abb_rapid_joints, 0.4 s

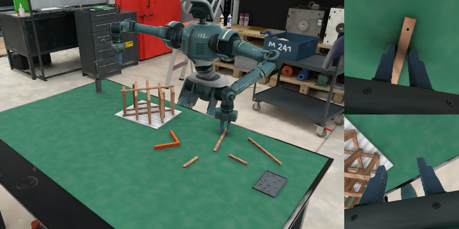R joints 108 66 -97 102 99 -97 57, 441 -340 271, 1 0 -100, -35 -94 0, 46. L joints 87 77 -119 105 81 -60 47, 368 416 20, 0 0 -100, -30 95 0, 22. Torso joints 379. Base. Camera 1642 1116 821, -69 -58 -44, -65 76 1
T_ROB_R: MoveAbsJ [108.2,65.5,-97.4,102.2,99.4,-97.3,57.2], vmax, fine, tool0;
T_ROB_R: g_MoveTo 46.2;
T_ROB_L: MoveAbsJ [87.4,77.5,-118.7,104.7,80.6,-60.2,47.2], vmax, fine, tool0;
T_ROB_L: g_MoveTo 21.5;
Set_torso [378.6];
Set_base [0.0,0.0,0.0];

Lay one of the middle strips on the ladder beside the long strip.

T_ROB_L: MoveAbsJ [86.5,76.8,-118.9,104.0,80.3,-59.0,47.4], vmax, fine, tool0;
